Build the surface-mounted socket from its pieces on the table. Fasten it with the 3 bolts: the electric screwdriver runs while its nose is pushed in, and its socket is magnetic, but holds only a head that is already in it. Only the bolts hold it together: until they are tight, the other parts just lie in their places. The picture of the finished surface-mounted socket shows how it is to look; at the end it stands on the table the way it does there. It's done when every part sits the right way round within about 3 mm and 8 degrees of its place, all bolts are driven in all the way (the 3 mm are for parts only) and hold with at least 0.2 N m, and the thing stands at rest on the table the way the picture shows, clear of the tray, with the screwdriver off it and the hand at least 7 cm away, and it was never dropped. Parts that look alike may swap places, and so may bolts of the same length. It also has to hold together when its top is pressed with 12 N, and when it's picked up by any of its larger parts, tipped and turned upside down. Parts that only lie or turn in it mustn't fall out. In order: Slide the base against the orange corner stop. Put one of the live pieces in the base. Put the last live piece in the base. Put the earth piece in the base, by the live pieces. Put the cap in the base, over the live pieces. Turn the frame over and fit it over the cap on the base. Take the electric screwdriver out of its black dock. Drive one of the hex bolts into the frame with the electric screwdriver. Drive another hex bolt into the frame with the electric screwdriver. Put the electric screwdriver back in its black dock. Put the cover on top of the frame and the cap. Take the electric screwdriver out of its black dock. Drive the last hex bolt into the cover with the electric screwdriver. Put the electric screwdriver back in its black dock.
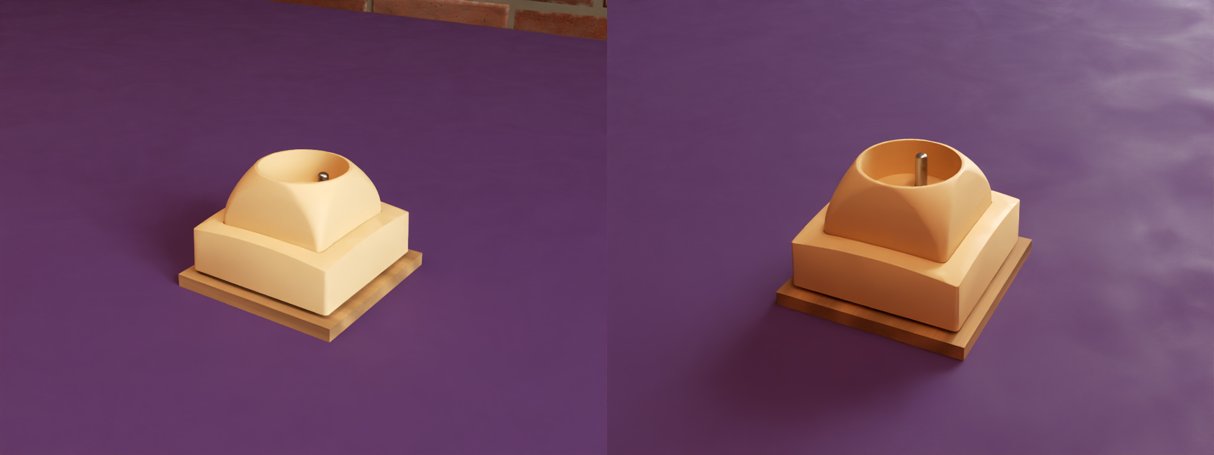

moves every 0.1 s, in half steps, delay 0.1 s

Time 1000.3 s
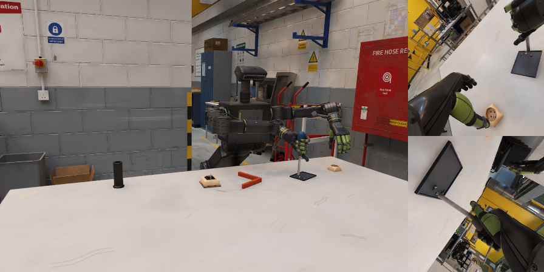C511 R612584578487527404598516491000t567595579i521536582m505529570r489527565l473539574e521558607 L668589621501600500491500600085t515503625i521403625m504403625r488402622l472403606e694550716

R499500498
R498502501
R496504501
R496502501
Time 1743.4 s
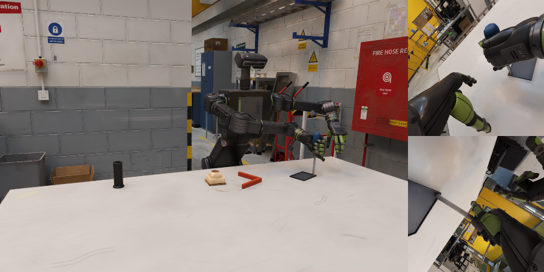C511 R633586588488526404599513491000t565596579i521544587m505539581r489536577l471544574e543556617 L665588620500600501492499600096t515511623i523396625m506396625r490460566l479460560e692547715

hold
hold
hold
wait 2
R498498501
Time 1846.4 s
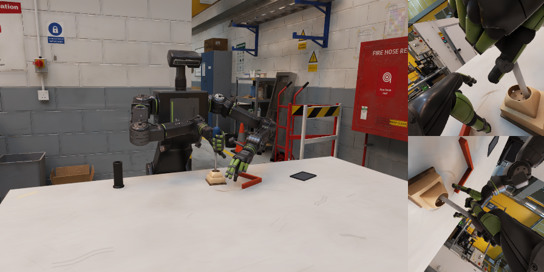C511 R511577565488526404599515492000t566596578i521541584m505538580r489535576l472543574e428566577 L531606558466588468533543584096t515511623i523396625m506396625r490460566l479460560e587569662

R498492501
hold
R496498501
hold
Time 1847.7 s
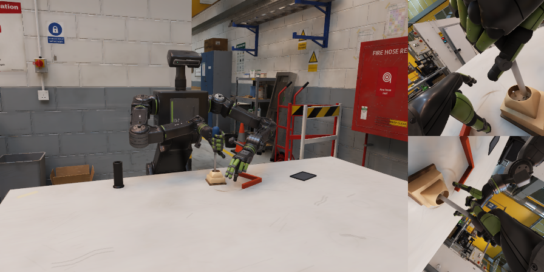C511 R511577564488524404598515492000t566596578i521541584m505538580r489535576l472543574e428566577 L531606558466588468533543584096t515511623i523396625m506396625r490460566l479460560e587569662

hold
hold
hold
hold
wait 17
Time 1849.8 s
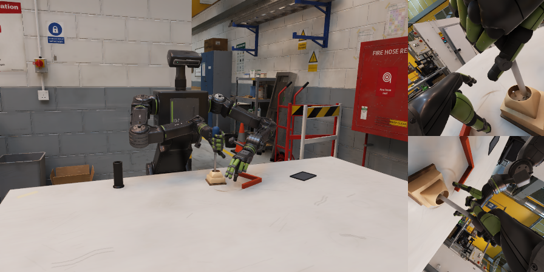C511 R511577564488524404598515492000t566596578i521541584m505538580r489535576l472543574e428566577 L531606558466588468533543584096t515511623i523396625m506396625r490460566l479460560e587569662

hold
hold
hold
hold
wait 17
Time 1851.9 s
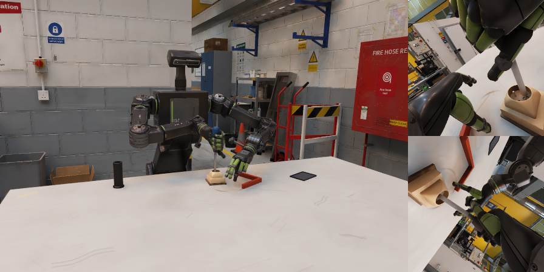C511 R511577564488524404598515492000t566596578i521541584m505538580r489535576l472543574e428566577 L531606558466588468533543584096t515511623i523396625m506396625r490460566l479460560e587569662

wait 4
R500498504
R501500508
R500502506
R496500501
hold
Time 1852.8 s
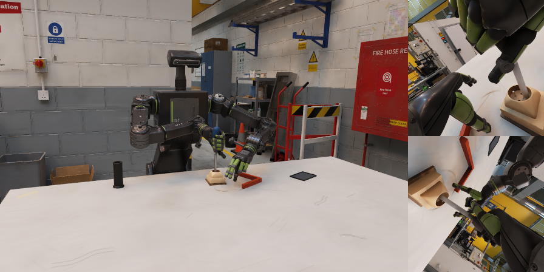C511 R512577565488524404598515492000t566596578i521541584m505538580r489535576l472543574e429567577 L531606558466588468533543584096t515511623i523396625m506396625r490460566l479460560e587569662

R500498500
R503500501
hold
R500498504m500500493
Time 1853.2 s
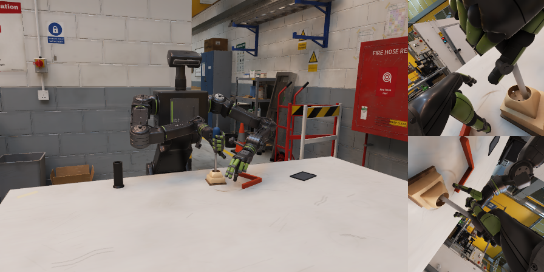C511 R512578565488524404598515492000t566596578i521540584m505538580r489535576l472543574e429567577 L531606558466588468533543584096t515511623i523396625m506396625r490460566l479460560e587569662

R498498505
R496498506
R495500504
R494500502r500500494
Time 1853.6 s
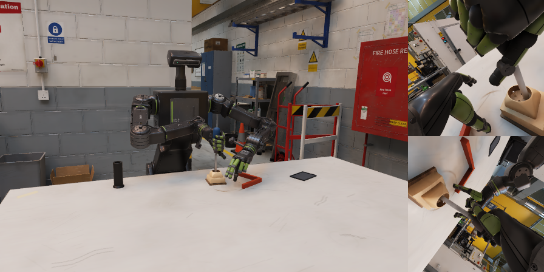C511 R512578566488524404598515492000t566596578i521540584m505537580r489535575l472543574e429567578 L531606558466588468533543584096t515511623i523396625m506396625r490460566l479460560e587569662

R496498500
R497496499
R499498498
hold
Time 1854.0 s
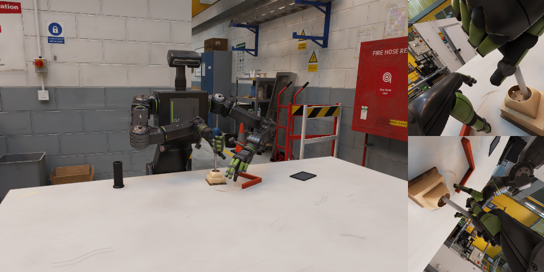C511 R512578565488524404598515492000t566596578i521540584m505537580r489535575l472543574e429567577 L531606558466588468533543584096t515511623i523396625m506396625r490460566l479460560e587569662

R501498502
R499498503
R497498503
hold
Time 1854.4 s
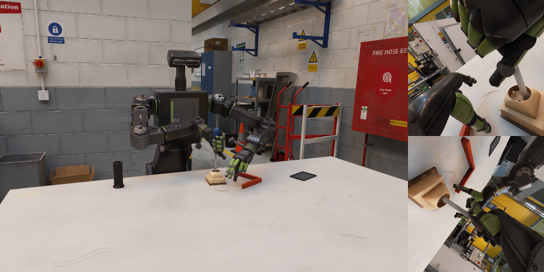C511 R512578565488524404598515492000t566596578i521540584m505537580r489535575l472543574e429567578 L531606558466588468533543584096t515511623i523396625m506396625r490460566l479460560e587569662

R497498503i500498494
hold
hold
hold
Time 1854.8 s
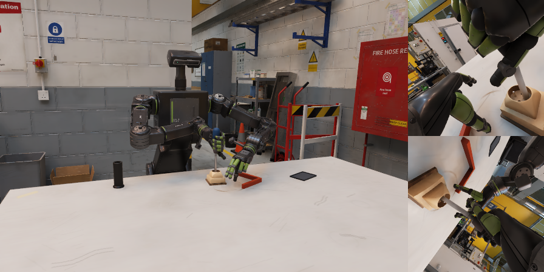C511 R512578565488524404598515492000t566596578i521540584m505537580r489535575l472543574e429567578 L531606558466588468533543584096t515511623i523396625m506396625r490460566l479460560e587569662

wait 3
Re497622565
hold
hold
R495496498i500499494
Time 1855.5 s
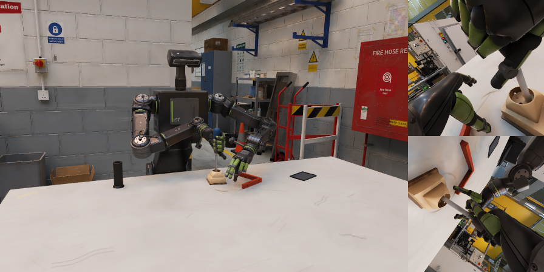C511 R512579566488525404599515492000t566596578i521540584m505537580r489535575l472543574e429583586 L531606558466588468533543584096t515511623i523396625m506396625r490460566l479460560e587568662

R497494497
hold
hold
R496498501
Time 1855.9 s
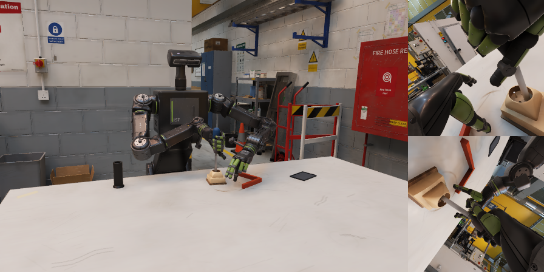C511 R512578565488525404599515492000t566596578i521540584m505537580r489535575l472543574e429582586 L531606558466588468533543584096t515511623i523396625m506396625r490460566l479460560e587568662

hold
R498498501
hold
hold
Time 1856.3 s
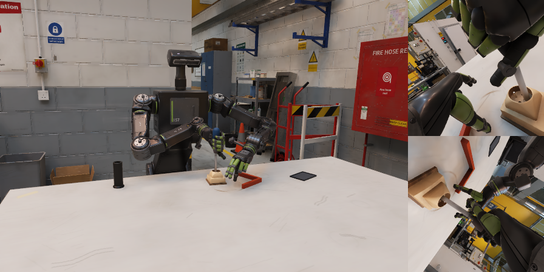C511 R512578565488525404599515492000t566596578i521540584m505537580r489535575l472543574e428582586 L531606558466588468533543584096t515511623i523396625m506396625r490460566l479460560e587568662

hold
hold
R498498501
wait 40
R496498501
R496504501
R498508501
R498514501
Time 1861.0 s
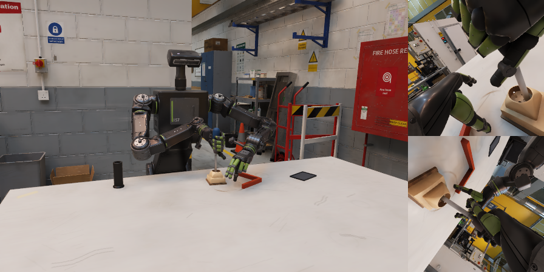C511 R512579566488525404599515492000t566596578i521540584m505537580r489535575l472543574e428583586 L531606558466588468533543584096t515511623i523396625m506396625r490460566l479460560e587568662

R498518501
R498518501
R498520501m501500493
R498524501
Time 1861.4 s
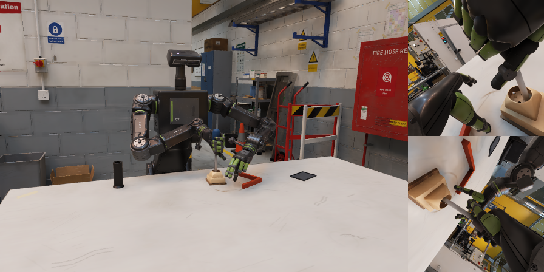C511 R512580566489525404599514492000t566596578i521539584m504537579r488535575l472543573e428583586 L531606558466588468533543584096t515511623i523396625m506396625r490460566l479460560e587568662

hold
R498526501i501499494l500500497
Rr500500494
Rm500500493
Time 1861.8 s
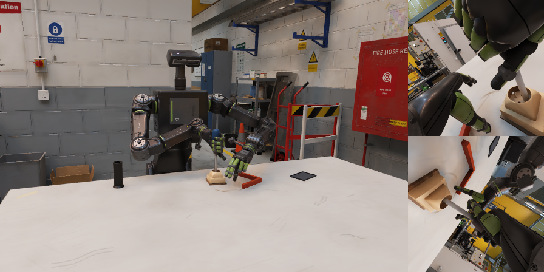C511 R512580565489526404599514492000t566596579i521539584m505536579r488534575l472542573e427584586 L531606558466588468533543584096t515511623i523396625m506396625r490460566l479460560e587568662

hold
R499526503i500499494l500500497
hold
Ri500499494
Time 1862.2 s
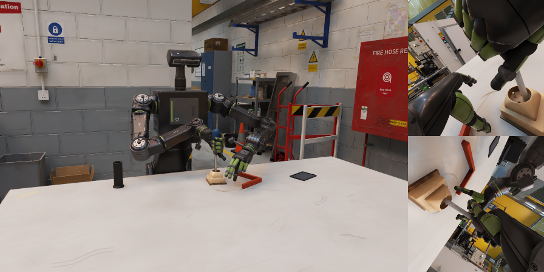C511 R512580565489526404599514492000t565596579i521538583m505536579r488534574l472542573e427584587 L531606558466588468533543584096t515511623i523396625m506396625r490460566l479460560e587568662

hold
Ri500499494m501500493
R498526501
hold
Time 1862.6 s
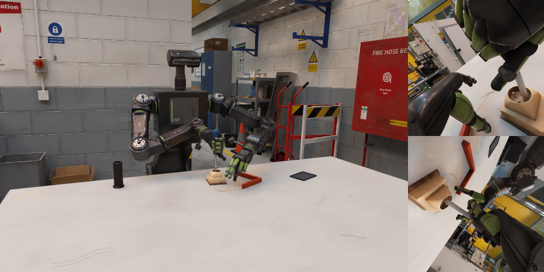C511 R512581565489526404599514493000t565596579i521538583m505536579r488534574l472542573e427584587 L531606558466588468533543584096t515511623i523396625m506396625r490460566l479460560e587568662

Ri500499493m500500492
hold
Rr500501494
hold
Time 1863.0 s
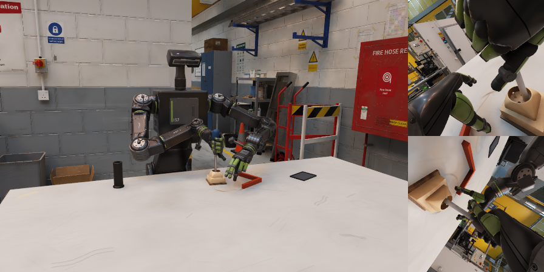C511 R512581565489527404599514493000t565596579i521538582m504535578r488533574l472542573e427584587 L531606558466588468533543584096t515511623i523396625m506396625r490460566l479460560e587568662

R499526503
hold
hold
R498526501i501499494
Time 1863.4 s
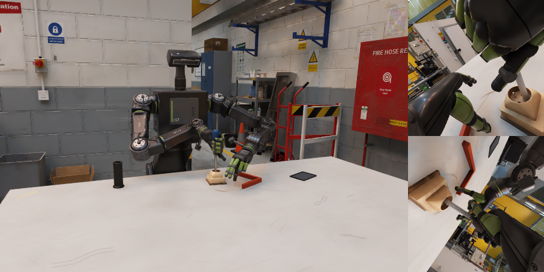C511 R512581566489526404599514492000t565596579i521537582m504535578r488533574l472542573e427584587 L531606558466588468533543584096t515511623i523396625m506396625r490460566l479460560e587568662

hold
hold
Rr501501494
hold
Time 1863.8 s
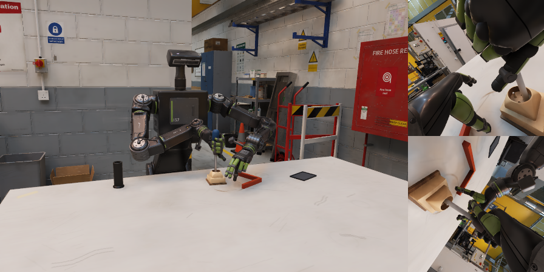C511 R512581565489526404599514493000t565596579i521537582m504535579r488533574l472542573e427584587 L531606558466588468533543584096t515511623i523396625m506396625r490460566l479460560e587568662

Ri500499493l500499497
Re508602591
hold
Ri500499493
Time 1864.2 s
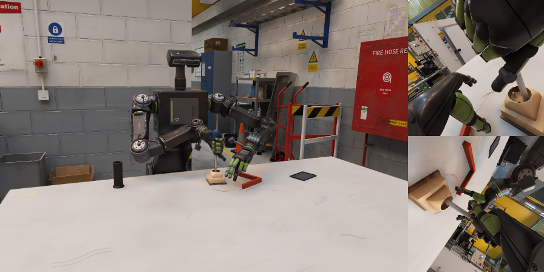C511 R512581565490527404599514493000t565596579i521537581m504535578r489533574l472542573e429596597 L531606558466588468533543584096t515511623i523396625m506396625r490460566l479460560e587569662

Rr500501494
hold
Rm501501492
hold
R501526502
hold
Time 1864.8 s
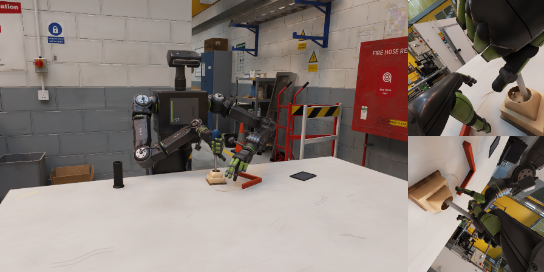C511 R512581566489526404599514493000t565596579i521536581m505534578r488533573l472542573e429596597 L531606558466588468533543584096t515511623i523396625m506396625r490460566l479460560e587569662

R498526501r500501494
hold
hold
hold
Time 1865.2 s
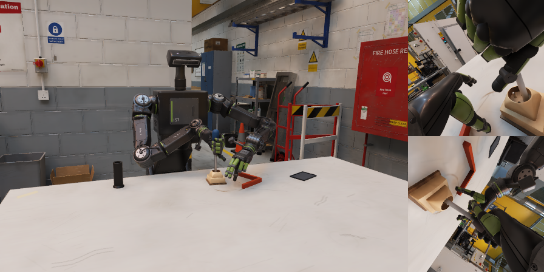C511 R512581566489526404599514493000t565596579i521536581m505534578r488532573l472542573e429596597 L531606558466588468533543584096t515511623i523396625m506396625r490460566l479460560e587569662

hold
hold
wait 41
R497526497500502500500
R492524490507502495500
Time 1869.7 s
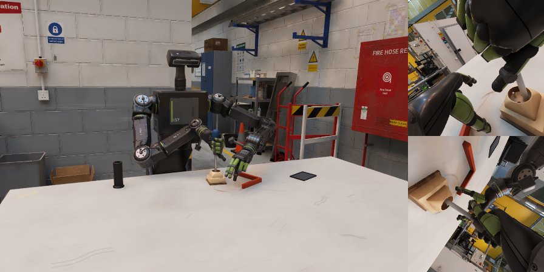C511 R512581565489528405599513493000t565596579i521536581m505534578r488532573l472542573e429596597 L531606558466588468533543584096t515511623i523396625m506396625r490460566l479460560e587569662

R487526483514500491500
R483526478519500487500
R483526477522502485500
R483524478522502485500
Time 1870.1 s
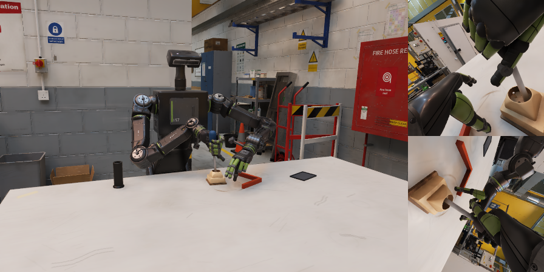C511 R509584561492543410600505494000t565596579i521536581m505534578r488532573l472542573e424597597 L531606558466588468533543584096t515511623i523396625m506396625r490460566l479460560e587569662

R484524480522500483500
R485524482520500484500
R490518489514502491500
hold
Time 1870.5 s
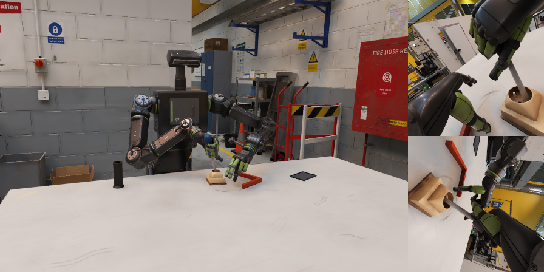C511 R506587557497557418600495494000t565596579i521536580m505534578r488532573l472542573e420598598 L531606558466588468533543584096t515511623i523396625m506396625r490460566l479460560e587569662

hold
hold
Re503516518
Re504514518
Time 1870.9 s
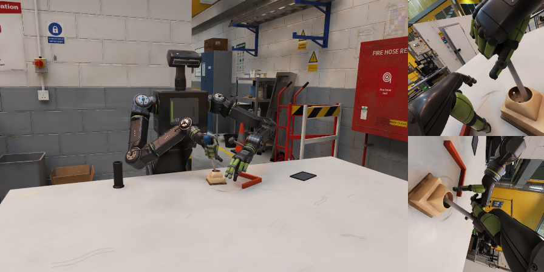C511 R506588557497557418600495493000t565596579i521536580m505534578r488532573l472542573e420598598 L531606558466588468533543584096t515511623i523396625m506396625r490460566l479460560e587569662

R501502502
R498496501
R497488499
R496476495
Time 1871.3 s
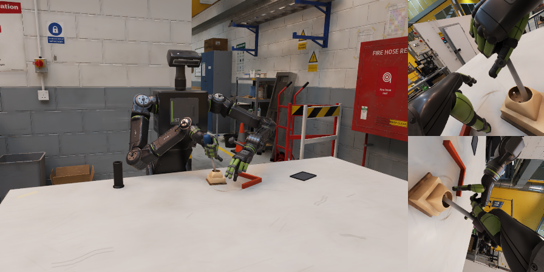C511 R506587557497558418600496493000t565596579i521536580m505534578r488532573l472542573e421598599 L531606558466588468533543584096t515511623i523396625m506396625r490460566l479460560e587569662

R492462490
R490460491497500499500
R492468495
R493478498
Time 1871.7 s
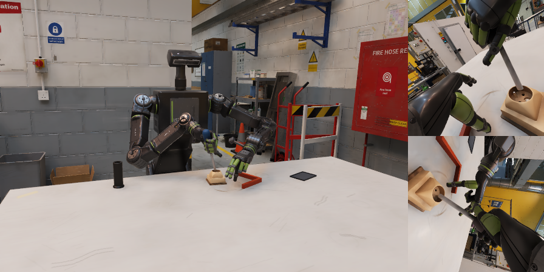C511 R505580554497556417600496494000t565596579i521536580m505534578r488532573l472542573e422595596 L531606558466588468533543584096t515511623i523396625m506396625r490460566l479460560e587568662

hold
hold
hold
R499498503502500499500
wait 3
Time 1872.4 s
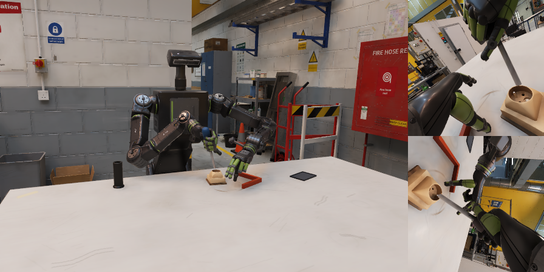C511 R505579554497556417600495493000t565596579i521536580m505534578r488532573l472542573e422595595 L531606558466588468533543584096t515511623i523396625m506396625r490460566l479460560e587568662

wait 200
R496492500500498500500 L501494504
R488482496496496501500 L510490509503496497500
R479468491489492504500 L524484519508490493500
R467450485482488509500 L539478530514484491500
R456436480479484512500 L551472539517480489500
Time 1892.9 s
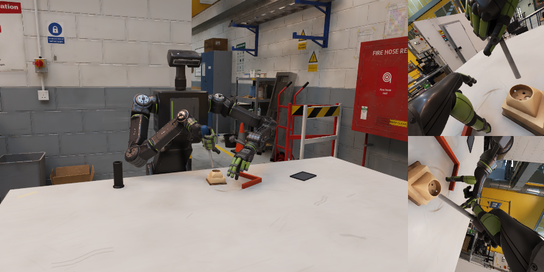C511 R502574553500551414600498498000t565596579i521536580m505534578r488532573l472542573e417592592 L535604561470591470530539587096t515511623i523396625m506396625r490460566l479460560e590565666

R453428477475480513500 L559470544519478489500
R452428475474480512500 L562466545521476488500
R453432477476482511500 L564466547520474486500
R459442481478484510500 L564466547520476486500
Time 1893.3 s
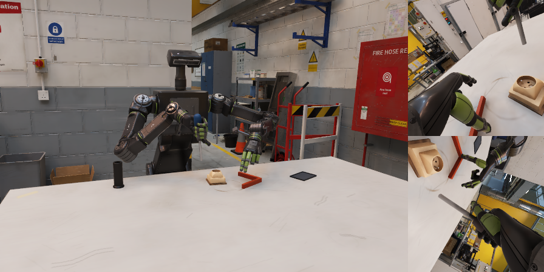C511 R493559547508535407599508511000t565596579i521536580m505534578r488532573l472542573e405582586 L549598570483596479517524596096t515511623i523396625m506396625r490460566l479460560e594558674

R469456486484488508500 L564466547521476488500
R480472492491492505500 L562466545521476488500
R490488497 L559470544521478488500
R497494499500500500500 L551474539517482489500
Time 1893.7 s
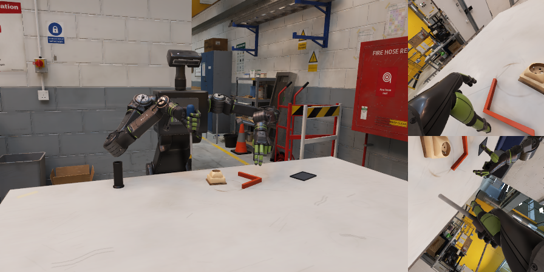C511 R487551544514525404597515518000t565596579i521536580m505534578r488532573l472542573e399578584 L564591581495600492500508600096t515511623i523396625m506396625r490460566l479460560e597552680

R498496501 L538480527514486491500
L523488515509492495500
hold
hold
